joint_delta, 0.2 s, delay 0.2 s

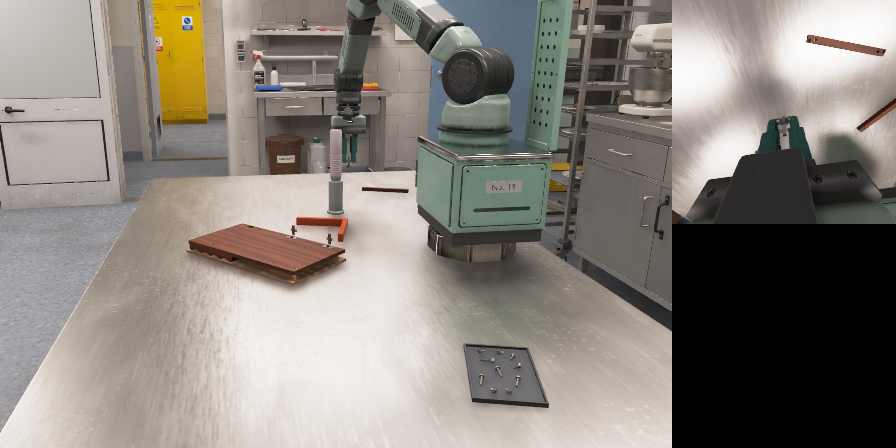R joints 55 50 -17 98 23 39 6, 196 -484 123, 0 6 -100, -100 2 0, 17. Camera 513 1210 443, -16 -94 -29, -99 16 0

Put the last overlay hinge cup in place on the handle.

R457515530425445567447494
